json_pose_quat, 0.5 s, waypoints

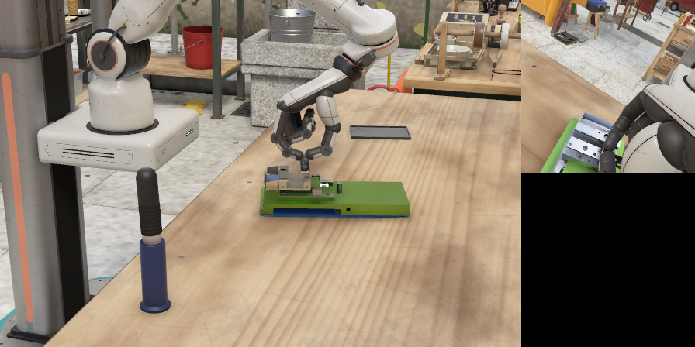R 554 -200 845, 5 -25 -97, -98 -21 0, 0, tips 24 53 154, 26 77 157, 9 64 89, -14 61 80, -31 60 72. Base. Camera 955 -1794 1415, -28 90 -34, 96 29 0
{"arm": {"position": [0.554, -0.200, 0.845], "rotation": [0.082, 0.771, -0.623, 0.098], "gripper": 0.000, "thumb": [0.024, 0.053, 0.154], "index": [0.026, 0.077, 0.157], "middle": [0.009, 0.064, 0.089], "ring": [-0.014, 0.061, 0.080], "little": [-0.031, 0.060, 0.072]}, "base": [0.000, 0.000, 0.000]}

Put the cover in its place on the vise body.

{"arm": {"position": [0.556, -0.202, 0.834], "rotation": [0.080, 0.769, -0.626, 0.102], "thumb": [0.026, 0.062, 0.151], "index": [0.028, 0.068, 0.151], "ring": [-0.014, 0.062, 0.079], "little": [-0.030, 0.059, 0.072]}}
